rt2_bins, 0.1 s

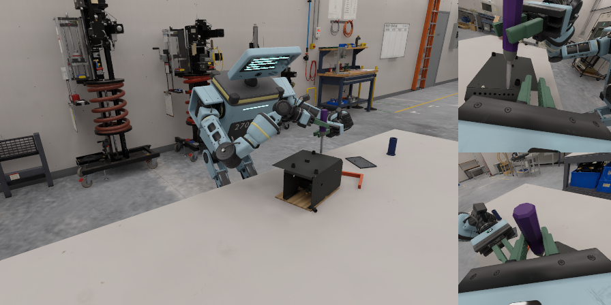R 559 84 292, 54 76 -37, 82 -58 0, 28. L 493 121 224, 3 -99 -14, -100 -3 1, 14. Base. Camera 1352 -924 624, -79 50 -35, 54 84 -4

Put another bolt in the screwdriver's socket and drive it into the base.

0 128 128 128 128 128 128 255 128 128 128 128 128 128 222 128 128 128
